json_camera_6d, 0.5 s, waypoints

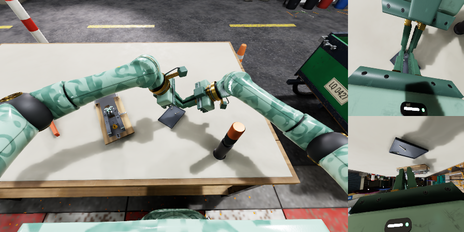R 40 -48 571, -77 27 58, 2 92 -40, 8. L 21 -55 554, 50 34 80, 2 92 -40, 13. Base. Camera 525, 0 -58 -81
{"right": {"position": [0.040, -0.048, 0.571], "rotation": [0.642, 0.294, 0.708, 0.019, 0.917, -0.398], "gripper": 0.008}, "left": {"position": [0.021, -0.055, 0.554], "rotation": [0.867, -0.218, -0.448, 0.024, 0.916, -0.401], "gripper": 0.013}, "base": [0.000, 0.000, 0.000]}

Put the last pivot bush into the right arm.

{"right": {"position": [0.040, -0.048, 0.571], "rotation": [0.642, 0.293, 0.708, 0.021, 0.917, -0.398], "gripper": 0.020}, "left": {"position": [0.021, -0.055, 0.555], "rotation": [0.867, -0.218, -0.448, 0.025, 0.917, -0.399], "gripper": 0.000}, "base": [0.000, 0.000, 0.000]}
